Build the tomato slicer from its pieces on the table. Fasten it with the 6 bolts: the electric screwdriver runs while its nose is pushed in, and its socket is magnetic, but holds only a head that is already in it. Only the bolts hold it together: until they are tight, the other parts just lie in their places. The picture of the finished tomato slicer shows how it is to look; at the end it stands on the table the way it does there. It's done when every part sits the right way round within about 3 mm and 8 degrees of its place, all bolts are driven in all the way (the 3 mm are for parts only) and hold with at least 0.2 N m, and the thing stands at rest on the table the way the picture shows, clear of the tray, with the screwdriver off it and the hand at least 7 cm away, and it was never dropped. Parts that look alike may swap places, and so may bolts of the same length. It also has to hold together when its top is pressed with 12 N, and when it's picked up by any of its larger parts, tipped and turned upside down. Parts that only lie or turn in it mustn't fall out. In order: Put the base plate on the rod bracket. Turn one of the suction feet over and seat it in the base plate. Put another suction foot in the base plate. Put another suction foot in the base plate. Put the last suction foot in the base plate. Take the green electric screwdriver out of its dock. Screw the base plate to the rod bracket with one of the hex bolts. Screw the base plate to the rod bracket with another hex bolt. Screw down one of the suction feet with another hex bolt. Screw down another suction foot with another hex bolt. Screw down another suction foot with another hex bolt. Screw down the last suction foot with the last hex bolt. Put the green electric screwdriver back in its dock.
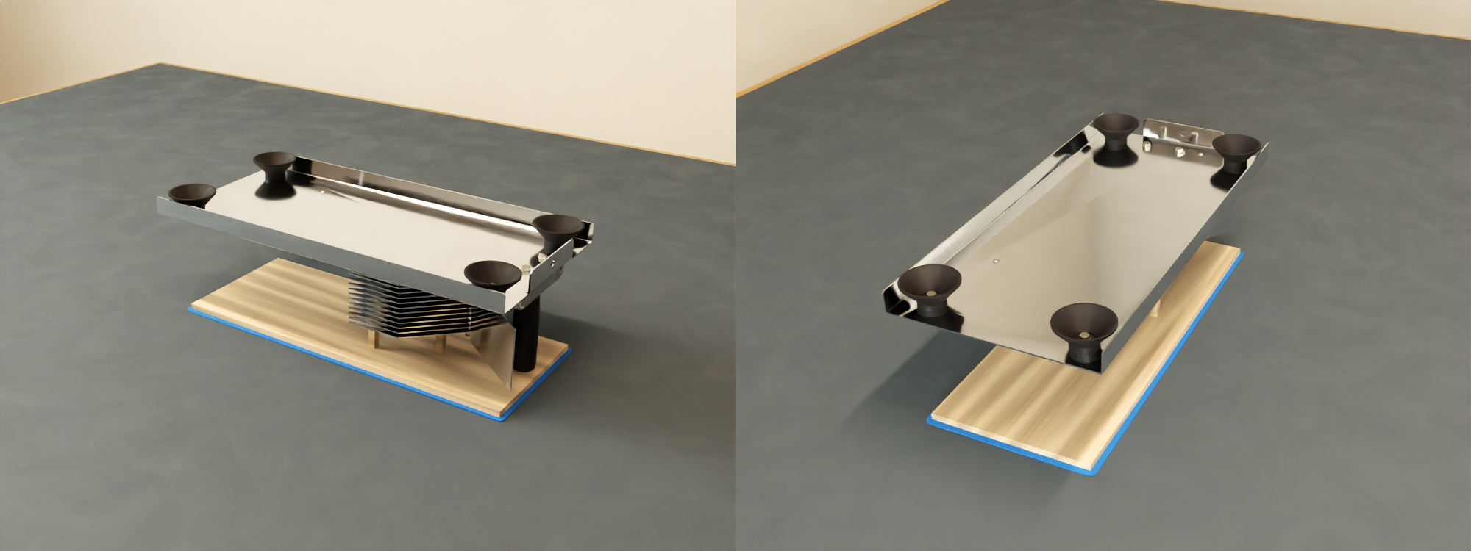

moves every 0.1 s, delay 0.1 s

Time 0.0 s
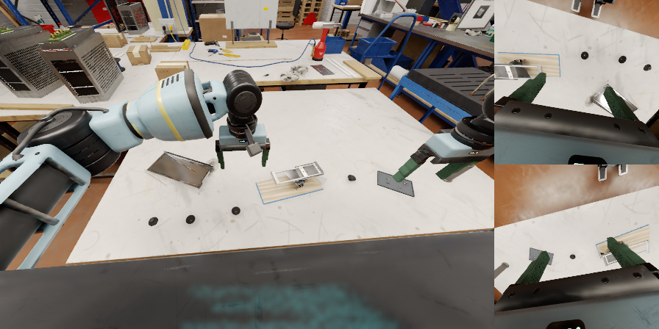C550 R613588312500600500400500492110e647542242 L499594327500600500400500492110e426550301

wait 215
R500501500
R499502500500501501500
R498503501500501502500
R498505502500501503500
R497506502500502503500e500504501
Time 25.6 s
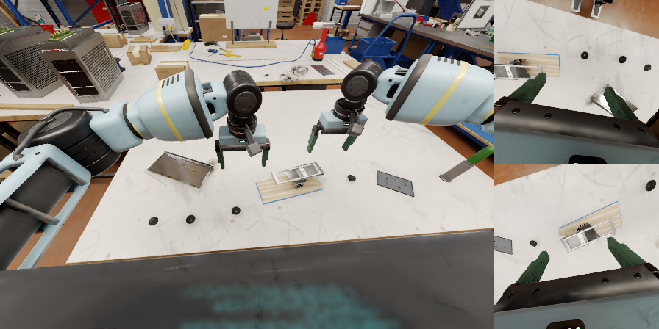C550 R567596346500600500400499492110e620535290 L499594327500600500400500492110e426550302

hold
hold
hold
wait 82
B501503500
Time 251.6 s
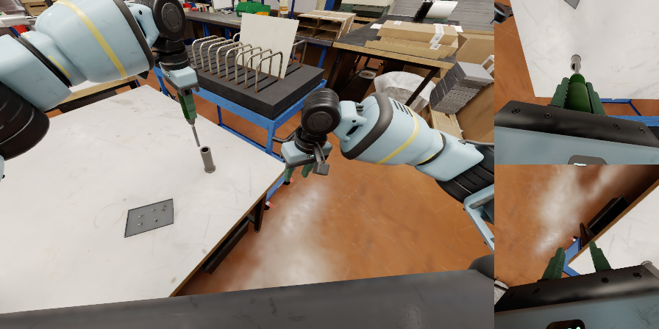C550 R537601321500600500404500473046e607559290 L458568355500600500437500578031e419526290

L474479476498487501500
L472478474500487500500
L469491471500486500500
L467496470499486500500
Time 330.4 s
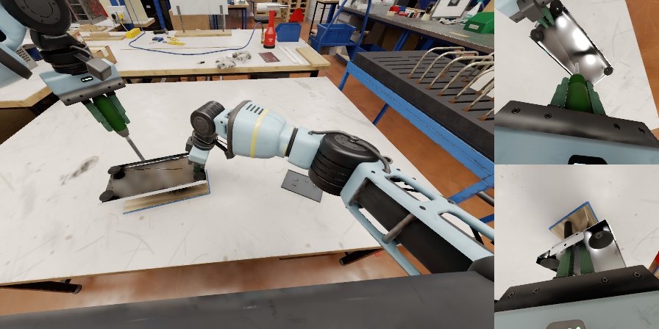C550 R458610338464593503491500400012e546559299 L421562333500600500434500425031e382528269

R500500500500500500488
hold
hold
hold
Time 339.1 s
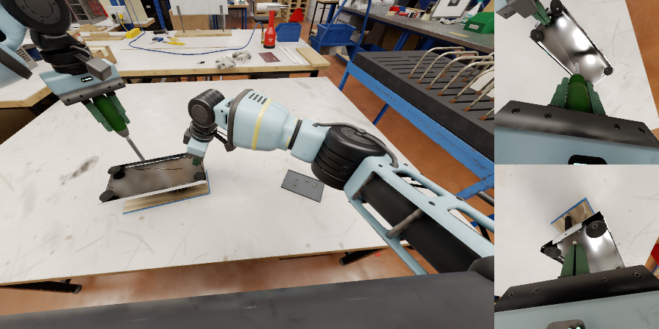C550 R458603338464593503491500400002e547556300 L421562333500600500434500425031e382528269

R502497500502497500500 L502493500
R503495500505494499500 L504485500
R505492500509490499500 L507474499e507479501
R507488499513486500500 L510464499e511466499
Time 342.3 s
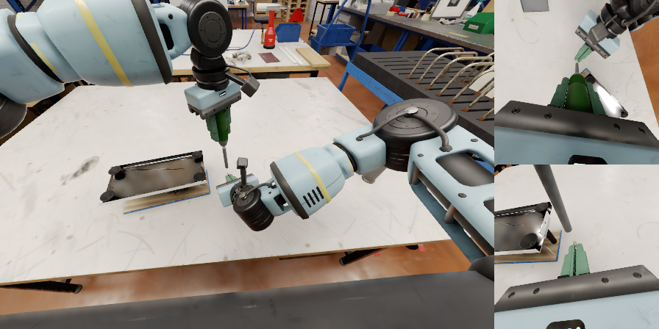C550 R486613329465553577591499541002e571546303 L485569331500600500434500425031e421519288

hold
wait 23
L500501500
L501503500
L501506500
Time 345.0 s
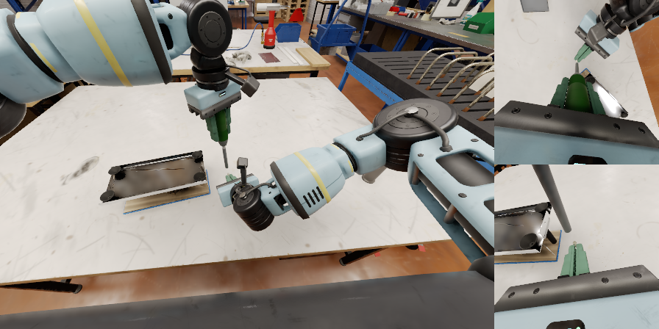C550 R486613330465553577591500541002e571546303 L485569331500600500434500425031e421519288

L501509501
L500512501
L500513501
L500510501
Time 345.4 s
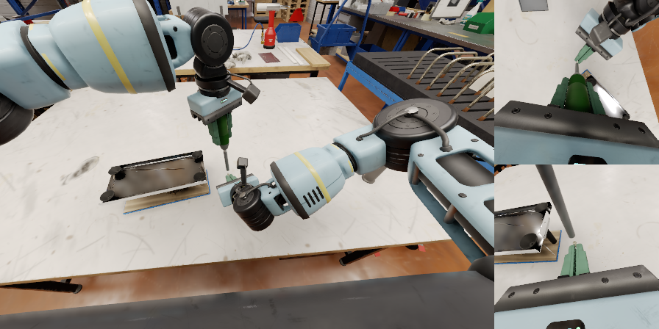C550 R486613329465553577591500541002e571546303 L485573332500600500434500425031e421521289

L500506500
L499504499
L499502500
hold
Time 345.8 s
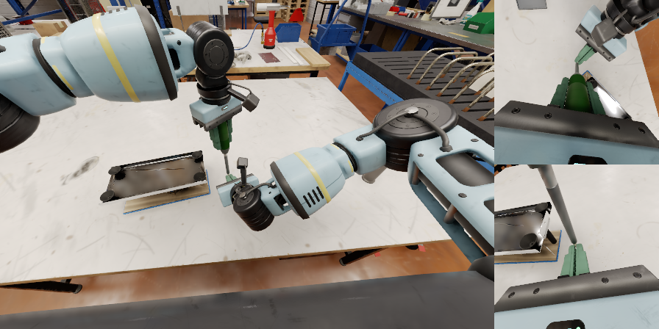C550 R486613329465553577591500541002e571546303 L485577332500600500434500425031e420523289

hold
hold
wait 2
L501500499500501500500
L501500499500504500500
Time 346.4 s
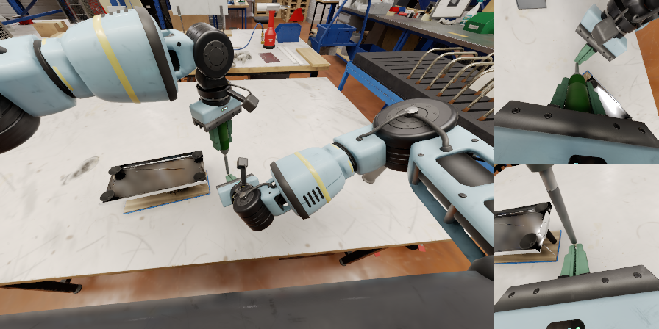C550 R486613329465553577591500541002e571546303 L485577332500600500434500425031e420523289

L501501499500510500500
L501501500500518500500
R500499500 L501502500500521500500
L501501501500519500500
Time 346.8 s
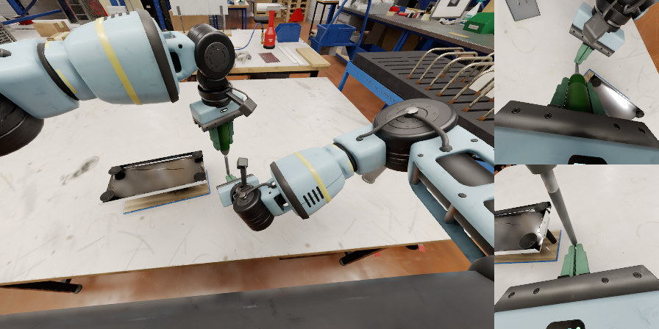C550 R486613329466554577591500541002e571546303 L485578332500600500418500443031e420525289

L501501501500517500500
L501501501500516500500
L501501501500519500500
L500501501500525500500
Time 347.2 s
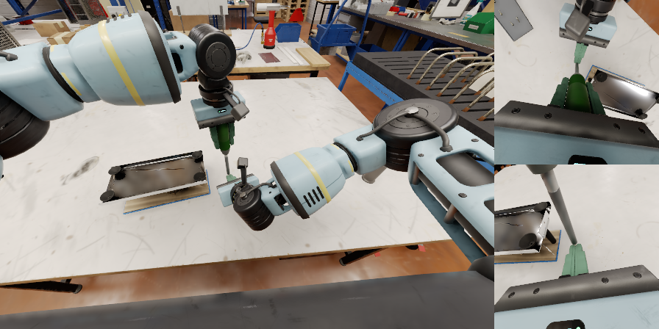C550 R486613330465553577591500541000e571546303 L486578332500600500407500463031e421526290

L500501500499530500500
L500501500500531499500
L500501499500528499500
L501501499499521500500
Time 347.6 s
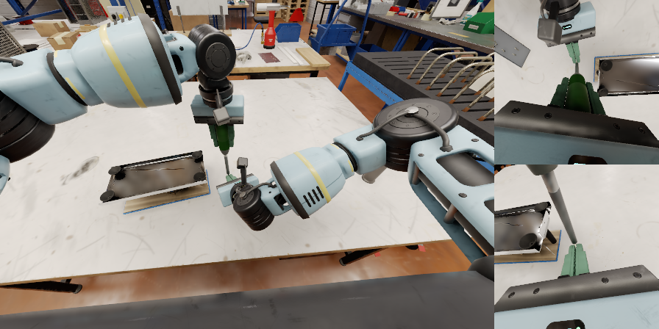C550 R486613329465554577591500541001e571546303 L486578332500600500400500507031e421527290

L501500499499515500500
L502500499499513500500
L501501499
L500501499500495500500
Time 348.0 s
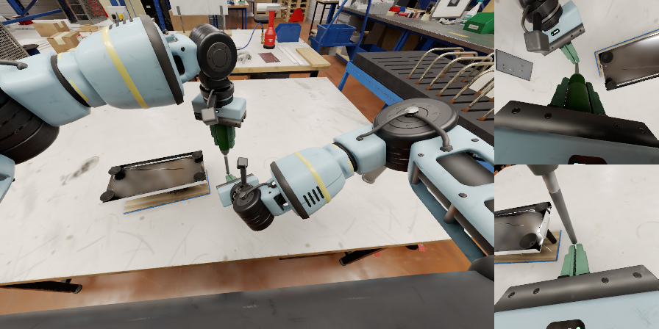C550 R486613329465553577591500541002e571546303 L486578332500600500405500530031e421529290

L500501500500483499500
L499500500499474499500
L499500500499469499500
L499500499499468499500
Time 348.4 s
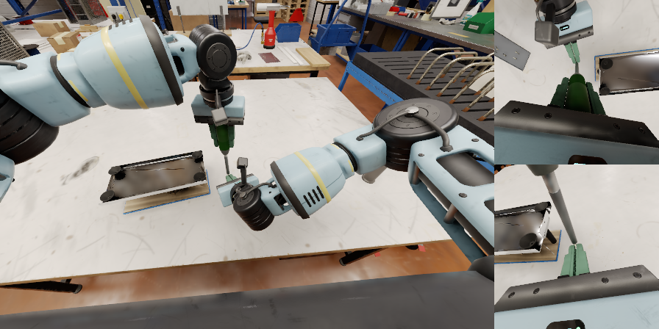C550 R486613329465554577591500541002e571546303 L486578332500600500400500501031e421529290

L499500499499468500500
L499501499499468500500
L499501499500469500500
L499500498500470499500
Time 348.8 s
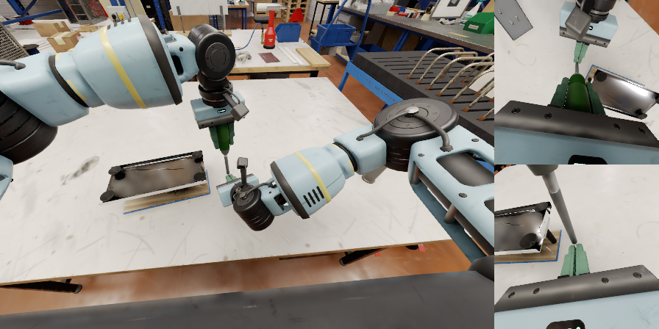C550 R486613329465553577591500541002e571546303 L485578332500600500411500454031e421529290

L500500499499478499500
L500500499499496500500
L501500499499507500500
hold
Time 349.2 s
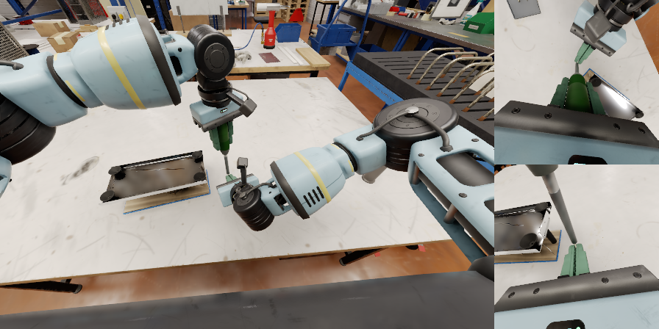C550 R486613329465553577591500541002e571546303 L485578332500600501422500438031e420529290

hold
hold
hold
Le511568507
hold
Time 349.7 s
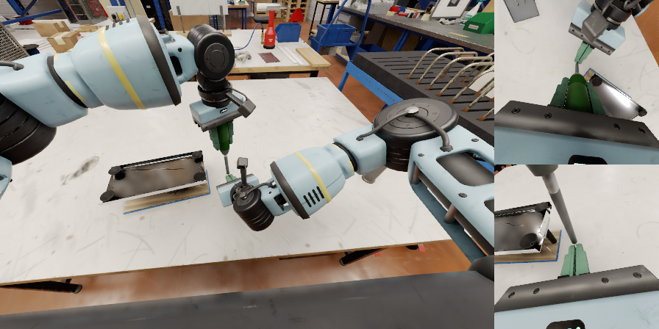C550 R487613330466553577591499541002e571546303 L486577332499600501420500440031e421535291

hold
hold
hold
hold
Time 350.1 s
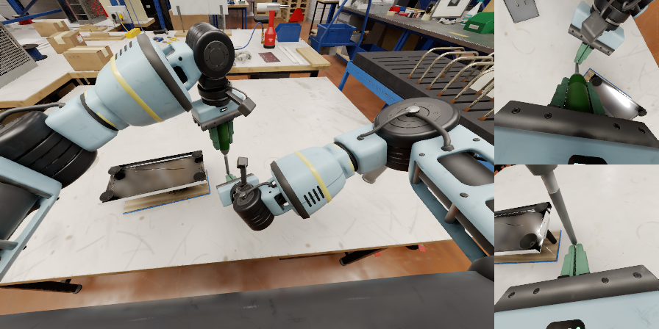C550 R486613329465553577591500541002e571546303 L485577332500600500421500439031e423545292

hold
hold
hold
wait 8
L501499500e499495500
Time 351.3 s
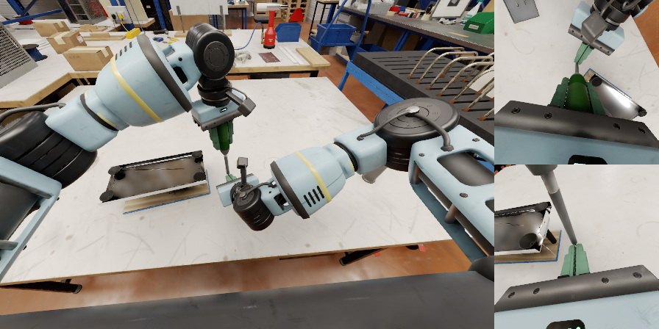C550 R486613329465553577591500541002e571546303 L485577332500600500421500439031e423545292

L501498499
L501497499e498492500
Le497491499
R500501500
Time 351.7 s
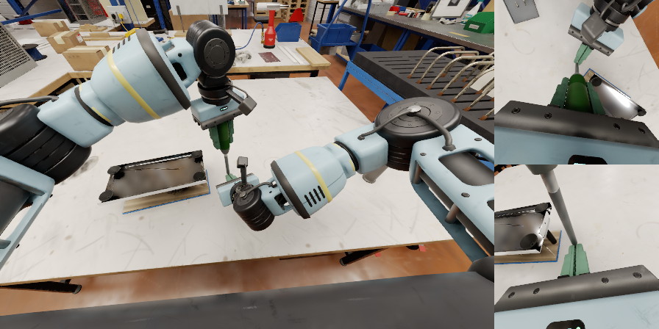C550 R486612329465553577591500541002e571545303 L485576331500600500421500439031e422542292

Le498494499
L500501500
hold
hold
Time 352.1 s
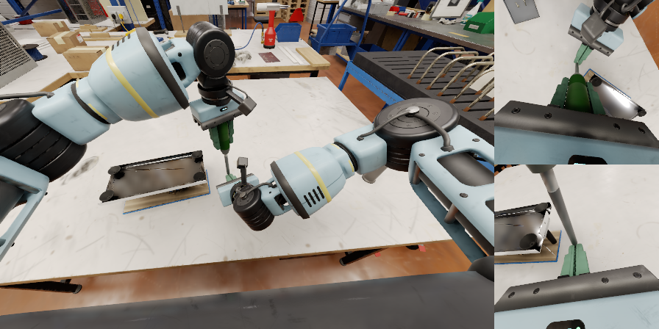C550 R486612329465553577591500541002e571546303 L485577331500600500421500439031e422540292

hold
L500499500500502500500
L500500501500504500500
L500501501500509500500
L500502501500517500500
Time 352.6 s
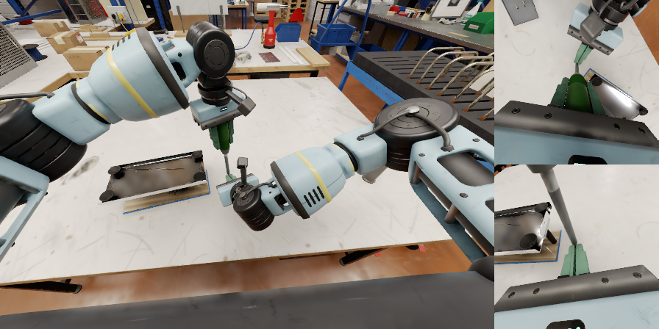C550 R486612329465553577591500541002e571546303 L485577332500600500419500441031e422541292

R500499499 L501502500500524500500
L501501499500528500500
L501501499500528500500
L501501499499523499500
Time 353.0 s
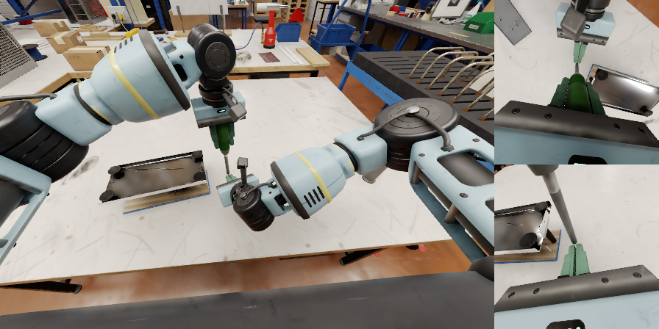C550 R486613329465554577591500541002e571546303 L485577332500600500404500471031e422541292

L501501499499518499500
L502500498499516500500
L502500498499516500500
L502501499499516499500
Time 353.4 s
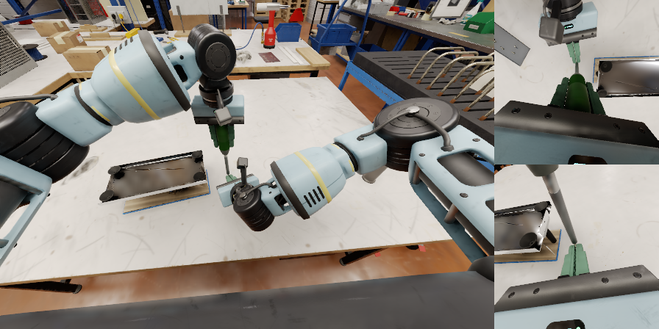C550 R486613329465554577591500541001e571546303 L486577332500600501400500501031e422541292

L502501500499516499500
L502501500499515499500
L502500499499517499500
L501500499499522499500
